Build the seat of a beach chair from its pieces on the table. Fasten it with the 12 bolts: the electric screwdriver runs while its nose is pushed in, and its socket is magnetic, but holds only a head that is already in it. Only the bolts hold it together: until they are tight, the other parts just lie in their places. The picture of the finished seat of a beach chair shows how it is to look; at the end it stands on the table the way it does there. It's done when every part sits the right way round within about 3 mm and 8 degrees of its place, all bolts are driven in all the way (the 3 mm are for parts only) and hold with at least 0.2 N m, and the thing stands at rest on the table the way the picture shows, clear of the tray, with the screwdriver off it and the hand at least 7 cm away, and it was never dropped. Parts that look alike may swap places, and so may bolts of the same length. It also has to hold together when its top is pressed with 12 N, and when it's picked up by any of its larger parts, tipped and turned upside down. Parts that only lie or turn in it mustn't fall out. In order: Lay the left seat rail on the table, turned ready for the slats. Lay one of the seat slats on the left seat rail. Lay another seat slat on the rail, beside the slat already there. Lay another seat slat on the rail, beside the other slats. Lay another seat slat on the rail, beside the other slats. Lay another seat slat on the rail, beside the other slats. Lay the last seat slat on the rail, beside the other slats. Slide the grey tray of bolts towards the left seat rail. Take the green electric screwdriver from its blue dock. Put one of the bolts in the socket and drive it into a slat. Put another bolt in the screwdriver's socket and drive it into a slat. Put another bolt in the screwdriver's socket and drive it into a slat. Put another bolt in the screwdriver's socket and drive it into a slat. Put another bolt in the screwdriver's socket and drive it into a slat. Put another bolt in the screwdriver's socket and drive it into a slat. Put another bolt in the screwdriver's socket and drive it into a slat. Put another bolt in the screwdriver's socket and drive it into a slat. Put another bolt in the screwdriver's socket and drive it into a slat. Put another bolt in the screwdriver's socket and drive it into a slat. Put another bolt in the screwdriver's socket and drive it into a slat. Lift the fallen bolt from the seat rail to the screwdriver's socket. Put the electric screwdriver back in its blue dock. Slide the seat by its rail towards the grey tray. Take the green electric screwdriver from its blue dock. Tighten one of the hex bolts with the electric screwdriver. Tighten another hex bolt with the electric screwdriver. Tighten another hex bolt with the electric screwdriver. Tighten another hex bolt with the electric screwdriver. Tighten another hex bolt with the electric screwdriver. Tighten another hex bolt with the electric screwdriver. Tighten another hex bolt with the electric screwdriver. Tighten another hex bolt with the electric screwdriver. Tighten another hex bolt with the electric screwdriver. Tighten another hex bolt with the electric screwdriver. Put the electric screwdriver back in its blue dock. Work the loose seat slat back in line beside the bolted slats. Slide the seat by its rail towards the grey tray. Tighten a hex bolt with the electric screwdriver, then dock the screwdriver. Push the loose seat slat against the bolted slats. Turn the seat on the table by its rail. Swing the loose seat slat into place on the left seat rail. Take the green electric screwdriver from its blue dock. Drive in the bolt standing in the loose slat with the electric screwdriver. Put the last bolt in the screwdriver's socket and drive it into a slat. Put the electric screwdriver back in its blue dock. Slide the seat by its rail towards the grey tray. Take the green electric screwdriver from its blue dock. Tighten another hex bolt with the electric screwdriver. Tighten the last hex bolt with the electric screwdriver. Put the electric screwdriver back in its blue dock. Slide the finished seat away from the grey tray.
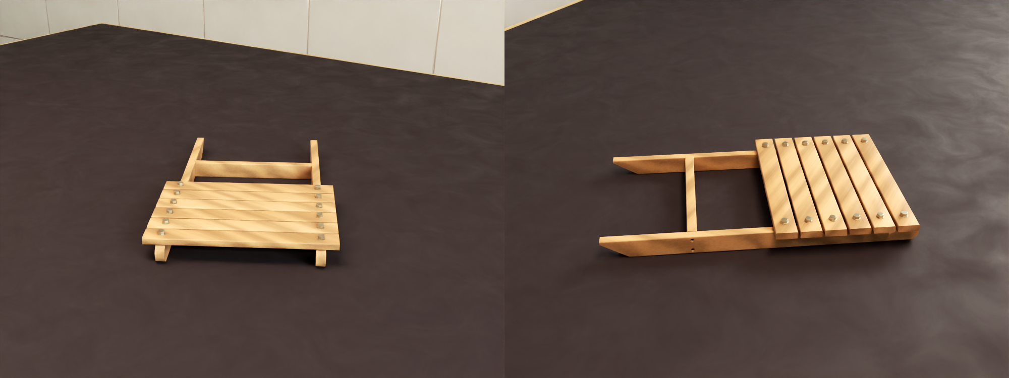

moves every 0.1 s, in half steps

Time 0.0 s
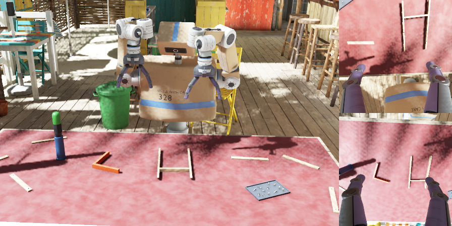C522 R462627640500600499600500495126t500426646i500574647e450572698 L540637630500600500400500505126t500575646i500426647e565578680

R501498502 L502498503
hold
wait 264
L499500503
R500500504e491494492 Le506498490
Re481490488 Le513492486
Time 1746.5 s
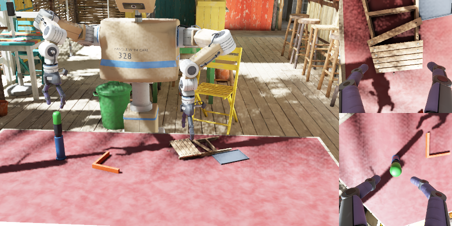C522 R376642622500600499584500446064t500459646i500540646e361561674 L523684642500600501516501401124t500574644i500434646e563582661

L506508499498578501500t500511496i500482494e502514499
Re505508497 L506514499500576500500
L507512496498578501500t500505497
L506512499498578501500
L506508499498578501500e500512500
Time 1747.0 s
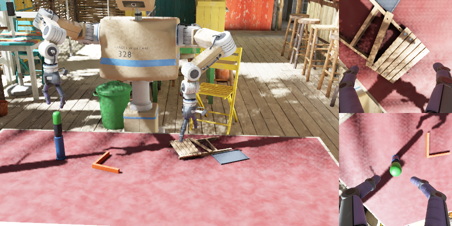C522 R376643623500600500584500446064t500459646i500540646e361560674 L525688641500600500448500414126t500586639i500415640e563584661

L509514499499578498500
L508516498499576498500e499518498
L506516499500572500500
L505514501500562500500
L504512500498544501500
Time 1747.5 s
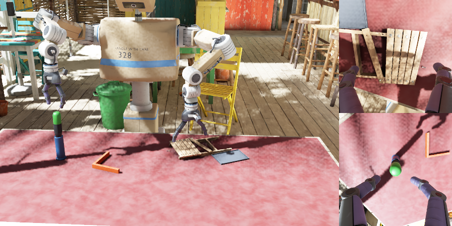C522 R376642622500600499584500446064t500459646i500540646e361561674 L527692640500600500408500461126t500586639i500415640e564587661

L503520501498528501500
L503526501e495528499
L501522502500502500500
L501512502
hold
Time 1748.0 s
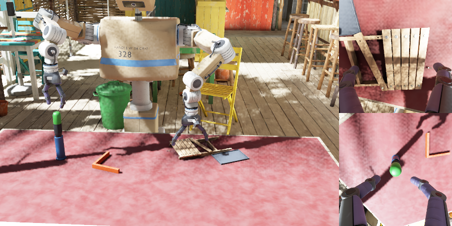C522 R376643623500600500584500446064t500459646i500540646e361560674 L527698640500600500405500468126t500586639i500415640e563592661

hold
hold
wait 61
L499510503
L498528501
L498536501
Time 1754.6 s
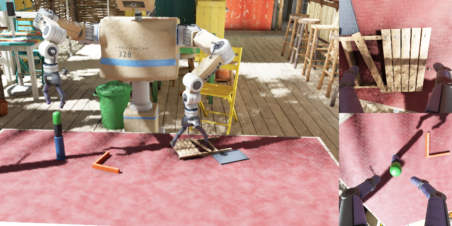C522 R376643623500600500584500446064t500459646i500540646e361560674 L527701640500600500405500468126t500586639i500415640e562594661

L498530501t500497502i500502502
L499516503i500505502
Lt500493504i500510505
L499496503t500492504i500513505
L499494503t500494503i500509504
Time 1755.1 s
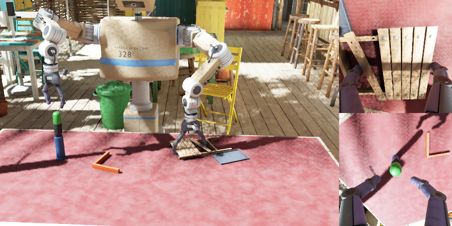C522 R376643623500600500584500446064t500459646i500540646e361560674 L527705640500600500405500468126t500580642i500423644e561597660

Lt500495502i500507503
L498496501t500499501i500496499
L498494501i500495499
L497494502t500500501i500496499
Li500499500
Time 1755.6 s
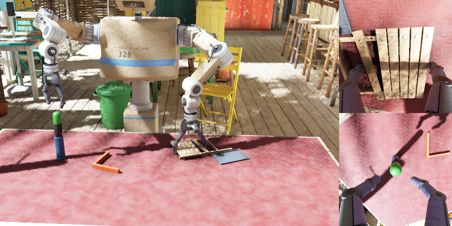C522 R376643623500600500584500446064t500459646i500540646e361560674 L526704639500600500405500468126t500578644i500423645e561596660

L497496502t500498501i500502501
L497496499
L497496499
L498496501
hold
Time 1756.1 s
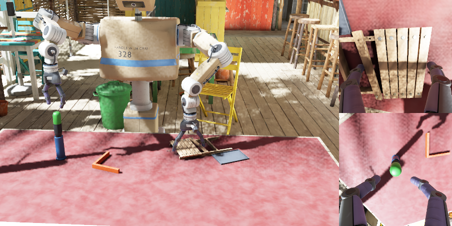C522 R376643623500600500584500446064t500459646i500540646e361560674 L526704639500600500405500468126t500576645i500425646e560596660

hold
hold
hold
hold
hold
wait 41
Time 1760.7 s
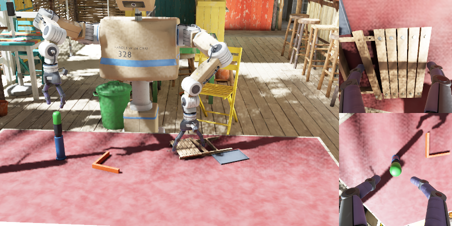C522 R376643623500600500584500446064t500459646i500540646e361560674 L526704639500600500405500468126t500576645i500425646e560596660

hold
hold
hold
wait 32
Lt500499501i500501501
L498496501
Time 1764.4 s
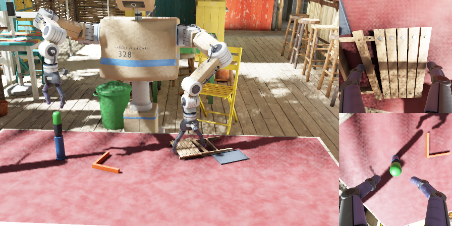C522 R376643623500600500584500446064t500459646i500540646e361560674 L526704639500600500405500468126t500576645i500425646e560596660

L497496502t500498501i500506502
Lt500494502i500511503
L499496503t500491503i500516504
Lt500499500i500499500
L499496503i500494498
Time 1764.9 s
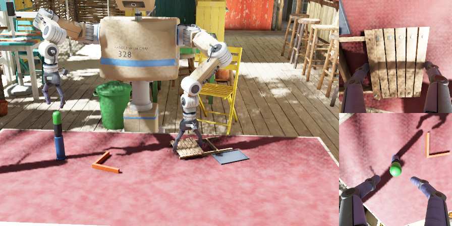C522 R376643623500600500584500446064t500459646i500540646e361560674 L525704639500600500405500468117t500570648i500436649e560596660

L498496501i500495498
Lt500497501i500505501
Lt500499499i500499499
L501496502
hold
